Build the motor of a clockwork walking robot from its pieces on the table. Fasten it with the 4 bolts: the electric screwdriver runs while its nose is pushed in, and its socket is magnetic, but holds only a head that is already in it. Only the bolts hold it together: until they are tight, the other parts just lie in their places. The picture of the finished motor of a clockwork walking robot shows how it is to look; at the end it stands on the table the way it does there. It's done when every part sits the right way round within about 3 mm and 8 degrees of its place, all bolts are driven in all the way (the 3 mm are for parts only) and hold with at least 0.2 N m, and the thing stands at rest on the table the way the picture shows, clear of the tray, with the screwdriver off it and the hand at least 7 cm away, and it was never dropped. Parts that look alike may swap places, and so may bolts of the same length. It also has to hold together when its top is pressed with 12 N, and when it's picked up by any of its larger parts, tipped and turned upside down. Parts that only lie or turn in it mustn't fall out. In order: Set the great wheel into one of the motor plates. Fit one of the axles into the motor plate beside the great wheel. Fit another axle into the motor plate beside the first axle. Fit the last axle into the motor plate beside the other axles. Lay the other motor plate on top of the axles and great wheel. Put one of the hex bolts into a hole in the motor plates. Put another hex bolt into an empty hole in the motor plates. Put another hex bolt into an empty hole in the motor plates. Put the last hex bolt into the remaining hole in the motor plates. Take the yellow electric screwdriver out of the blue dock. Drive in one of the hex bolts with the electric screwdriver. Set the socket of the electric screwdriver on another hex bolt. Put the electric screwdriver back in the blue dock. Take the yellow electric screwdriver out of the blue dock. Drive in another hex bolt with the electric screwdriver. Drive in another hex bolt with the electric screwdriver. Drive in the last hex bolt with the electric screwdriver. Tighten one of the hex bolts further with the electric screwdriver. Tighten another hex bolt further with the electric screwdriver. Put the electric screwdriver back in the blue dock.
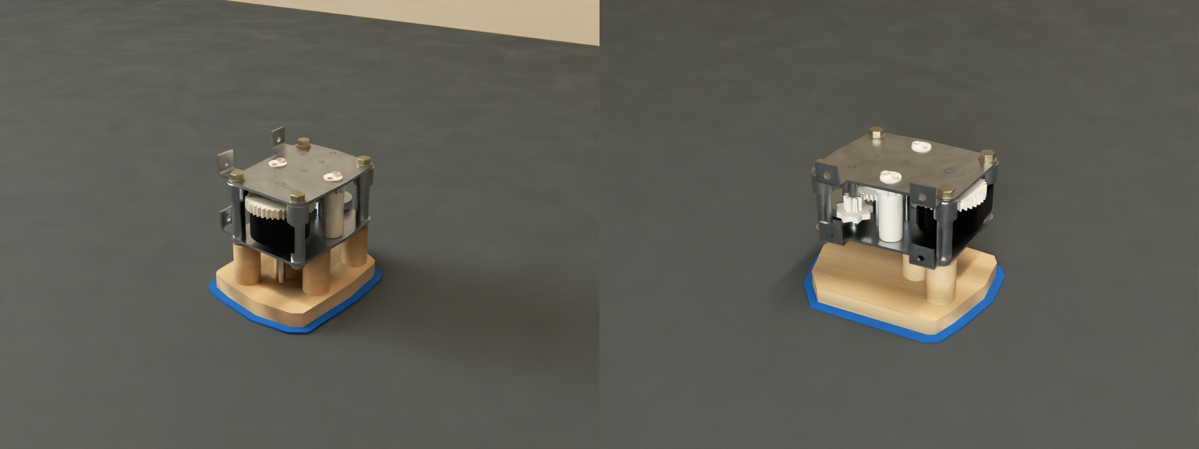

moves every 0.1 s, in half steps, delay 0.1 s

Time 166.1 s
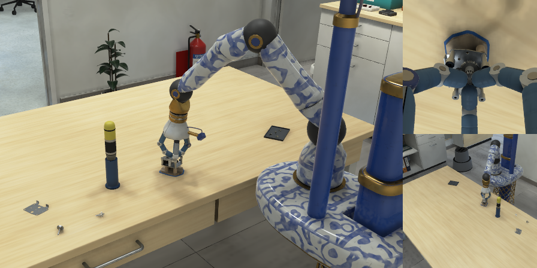C525 R485705632491599505419496441007t500488632i510506633m490505632e546590601

hold
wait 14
R500500500500500498500
R500500500501500496500
R500500500501500496500
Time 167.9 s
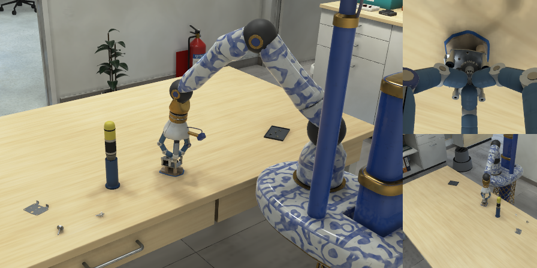C525 R485705632491599506419496441007t500488632i510506633m490505632e546590601

hold
hold
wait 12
Rt500501499i499498499m501500500
Rt500499500i501500500m499500500
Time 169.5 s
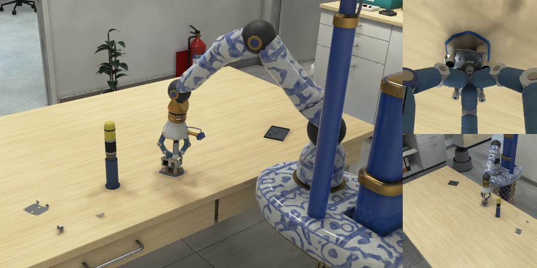C525 R485705632493600506419498441007t500488632i510506633m490505632e545591600

Ri501501500m499501500
Rt500498500i502501500m498501500
Rt500497500i503502500m497502500
hold
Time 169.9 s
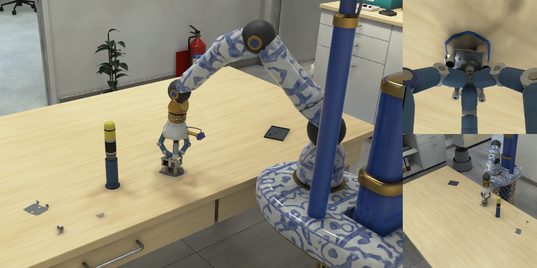C525 R485705632493600506419498441009t500487632i510506632m489506632e545591600

Rt500499500m499501500
Ri502501501
hold
hold
hold
hold
Ri502501502
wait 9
Ri503500502
hold
R500498500
hold
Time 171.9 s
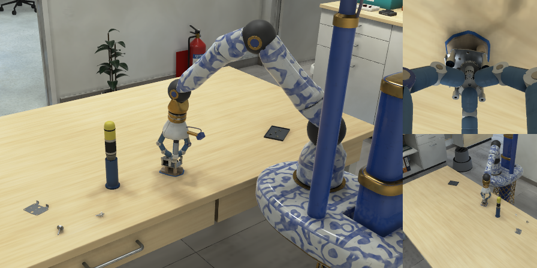C525 R485705632493600506419498441013t500485632i513507633m487507632e545591600

R500496500e498498491
R500494500i502501501
R500494498
R500494500i500501499
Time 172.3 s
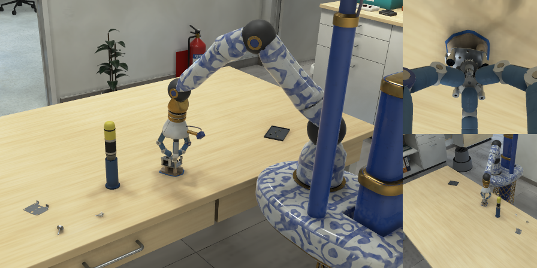C525 R485704632493600506419498441015t500485632i515507634m487507632e545590599

R500494500i499500498
Rm500500501
hold
Ri499500500
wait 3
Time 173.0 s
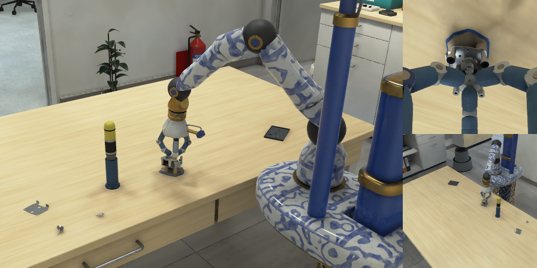C525 R485703632493600506419498441014t500485632i513508632m487507633e545590599

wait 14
R500500500498502502500
R502500502497506505500
R502500502497506505500
R500500500497506505500
hold
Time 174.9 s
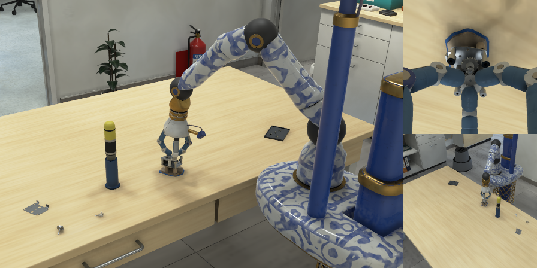C525 R485703632490599505417495444014t500485632i513508632m487507633e546589600

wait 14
R500500500
R500502500
R500504500
R500504500
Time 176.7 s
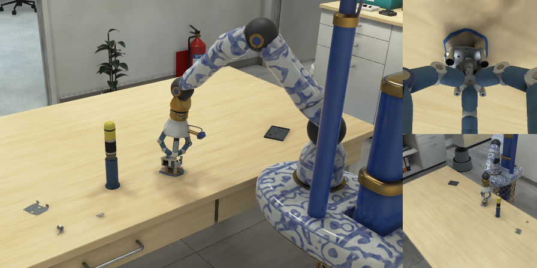C525 R485704632489599504417493445014t500485632i513508632m487507633e547589600

R500504500
R500504500
R500504500
hold
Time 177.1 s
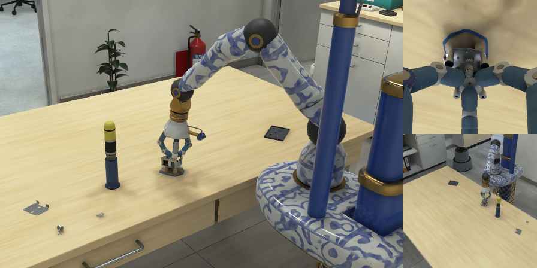C525 R485705632489599504417493445014t500485632i513508632m487507633e546590601

R500502500
hold
hold
hold
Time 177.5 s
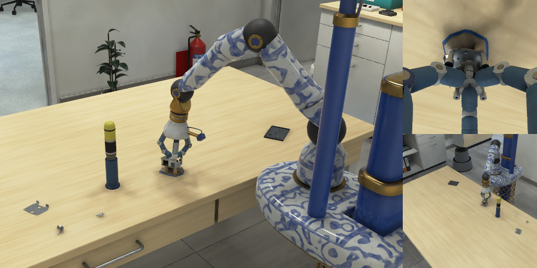C525 R484705632489599504417493445014t500485632i513508632m487507632e546590601

Rm501500500
hold
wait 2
Rm500501501
hold
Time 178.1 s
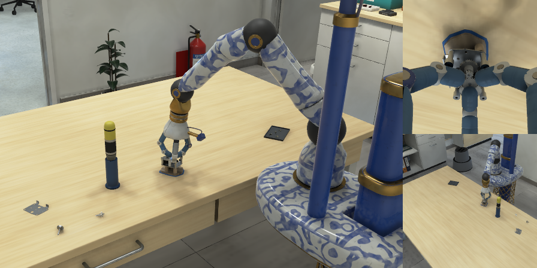C525 R484705632489599504417493445013t500485632i513508632m488507632e546590601

hold
hold
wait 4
Rm500500501
Rt500505500i496498500m504498500
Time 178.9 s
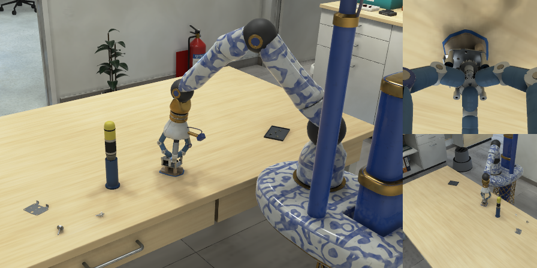C525 R485705632489599504417493445013t500485632i513508632m488507632e546590601

Rm504497500
Rt500505500i496497500m504497500
Rt500500499i500499500m500499500
Rt500502497i497498497m503498497
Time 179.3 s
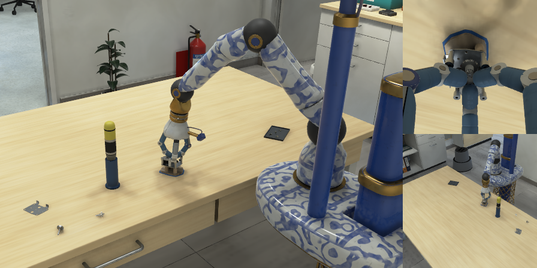C525 R485705632489599504417493445008t500488634i511506633m490506633e546590601

Rt500503497
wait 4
Rt500503499
hold
hold
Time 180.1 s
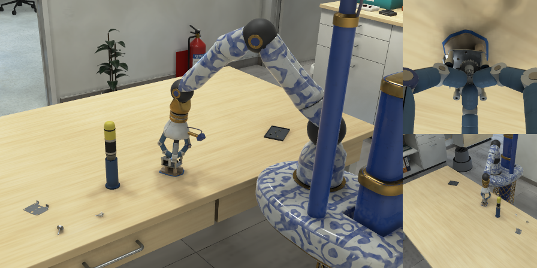C525 R485705632489599504417493445008t500488633i511506633m490506633e546590601

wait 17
R500500500500498500500
R500500500498496498500
R500502500498496498500
hold
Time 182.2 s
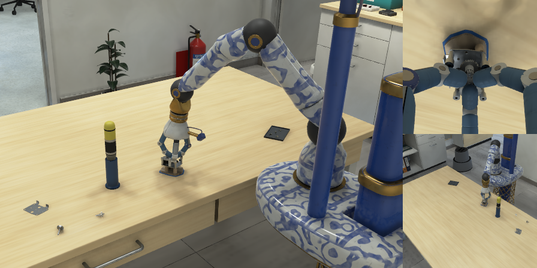C525 R485705632490599503417493444008t500488633i511506633m490506633e546590601

hold
Rm504498498
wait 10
Ri497498498
R500500500t500501499i499499499m502499499
Rt500499500i501500500m499500500
Ri501501500m499501500
Rt500498500i502501500m498501500
Rt500497500i502502500m497502500
Ri502501500m498501500
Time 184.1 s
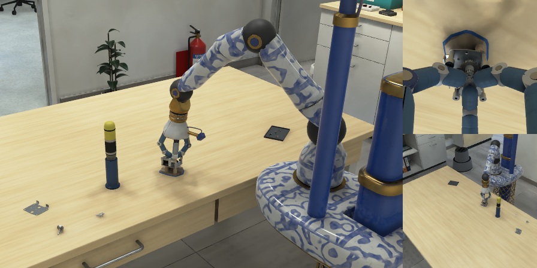C525 R485705632490599503418494443011t500486633i512507632m489506632e545590601

Ri502501500
hold
Ri502501501
hold
hold
hold
hold
hold
Ri502500501
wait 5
Ri502500502
hold
hold
R500498500
R500496500
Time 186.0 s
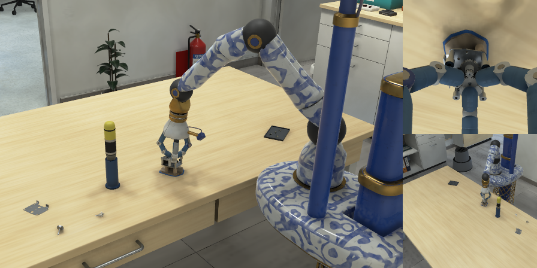C525 R484705632490599503418494443015t500484633i513508633m487507632e545590601

R500488500
R502478500
R502474500i499500499
R500476500
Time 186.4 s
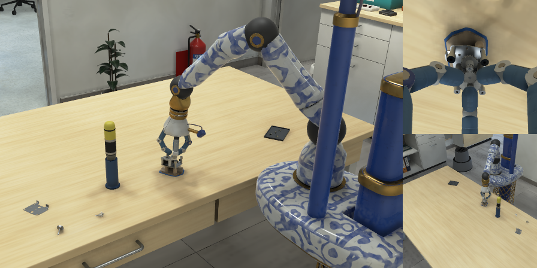C525 R485702632490599503418494443015t500484633i515508634m487507632e547589601

R498482500
hold
hold
hold
hold
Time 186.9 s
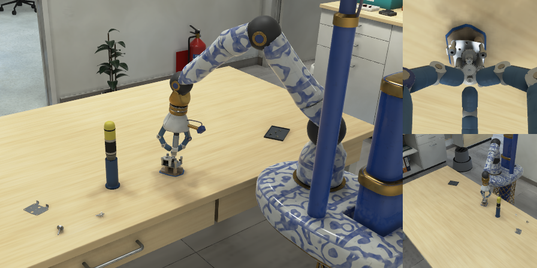C525 R484699632490599503418494443015t500484633i514508633m487507632e548588600

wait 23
R500496500
R500484500
R502468500
R502444500
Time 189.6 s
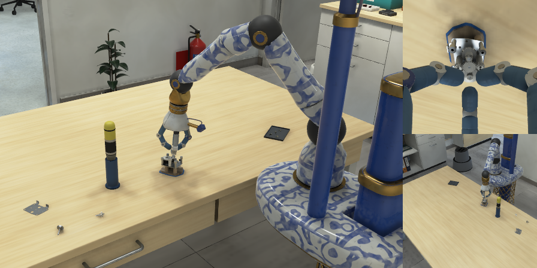C525 R484697632490599503418494443015t500484633i514508633m487507632e549587600

R500424500
R500408500
R500398500
R500394500
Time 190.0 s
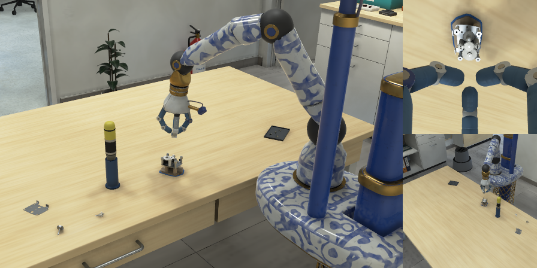C525 R485680632490599503418493443015t500484633i514508633m487507632e556583599

R500396500
R500408500
R498422500
R498446500
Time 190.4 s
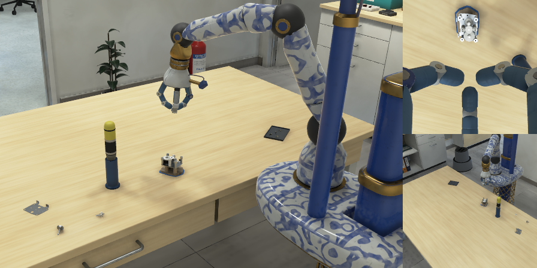C525 R485659632490599503418493443015t500484633i514508633m487507632e563579598

R500468500
hold
R500496500
hold
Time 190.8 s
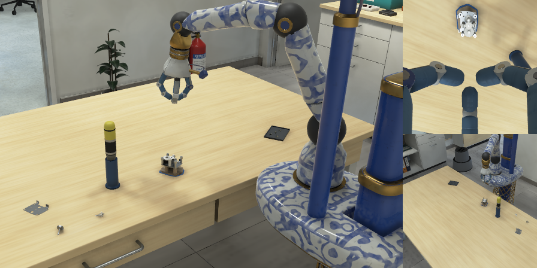C525 R485652632490599503418494443015t500484633i514508633m487507632e565578598

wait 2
B500502500
B499506500
B499511500
B498516500
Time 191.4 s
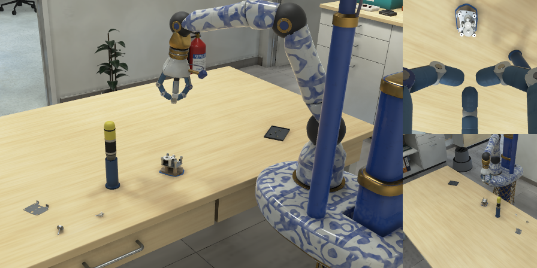C525 R484652631490599503418493443015t500484633i514508633m487507632e564578597

B498522500
B497527500
B497531500
R500500500 B496534500
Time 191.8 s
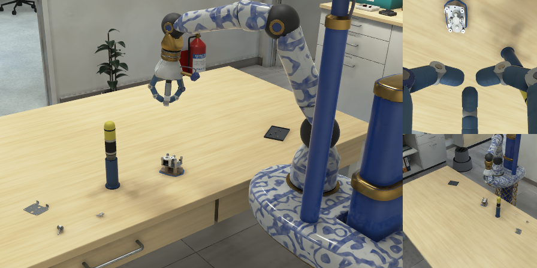C525 R477652625490599503418493443015t500484633i514508633m487507632e557578591

B496538500
B496542500
B496545500
B495547500
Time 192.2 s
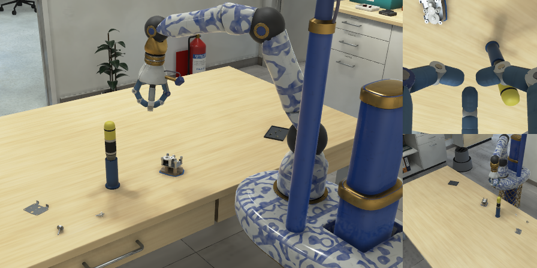C525 R465653614490599503418494443015t500484633i514508633m487507632e545578579

B495549500
B495550499
B495549499
B495549500
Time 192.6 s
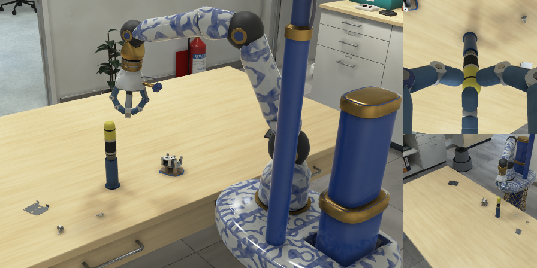C525 R450653599490599503418494443015t500484633i514508633m487507632e530578565

B495548500
B495546500
B495544500
B495542500
